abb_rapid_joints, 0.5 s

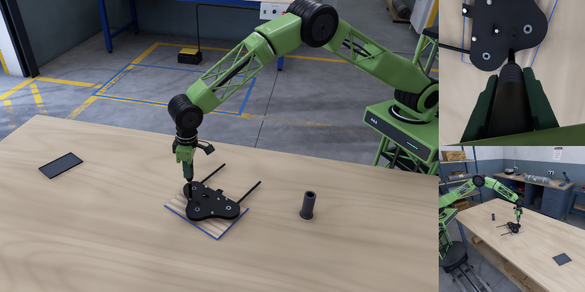R joints 2 56 68 -1 56 32, 1063 -31 151, 0 -1 -100, 55 83 -1, 30. Torso joints 640. Base. Camera 1352 837 923, -34 -74 -59, -91 42 0
MoveAbsJ [1.6,55.7,68.4,-1.0,55.9,32.2], vmax, fine, tool0;
g_MoveTo 30.1;
Set_torso [640.2];
Set_base [0.0,0.0,0.0];

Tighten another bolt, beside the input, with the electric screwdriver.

MoveAbsJ [1.6,56.2,68.4,-1.0,55.4,32.2], vmax, fine, tool0;
g_MoveTo 15.3;
